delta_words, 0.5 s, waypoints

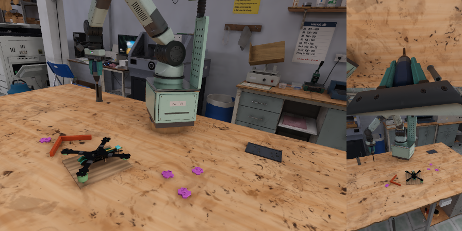R -405 217 1108, 0 100 1, -95 0 31, 34. Camera 1220, 3 37 93, 100 -7 0

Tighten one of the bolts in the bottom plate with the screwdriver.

R right 66 down 13 near 196 ccw 17 close 34
